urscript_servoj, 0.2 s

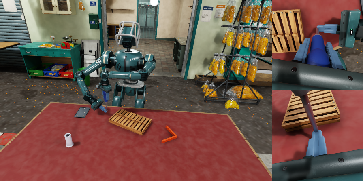R joints 44 50 -72 94 -50 32 -81, 467 -86 808, 21 88 -41, 97 -24 0, 0. L joints 90 -1 -87 72 -92 93 41, 471 -75 944, 1 0 -100, -52 -85 0, 36. Torso joints 361. Base. Camera 1544 399 1625, -87 -18 -47, -22 98 3
servoj([0.7743, 0.8709, -1.2621, 1.6372, -0.8812, 0.5519, -1.4119]) # right
rq_move(255) # right
servoj([1.5670, -0.0120, -1.5116, 1.2562, -1.6013, 1.6204, 0.7178]) # left
rq_move(173) # left
set_torso([0.361])
set_base([0.000, 0.000, 0.0000])

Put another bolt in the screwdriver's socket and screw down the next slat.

servoj([0.7728, 0.8712, -1.2609, 1.6376, -0.8798, 0.5529, -1.4144]) # right
servoj([1.5685, -0.0088, -1.5103, 1.2618, -1.6028, 1.6184, 0.7168]) # left
rq_move(255) # left
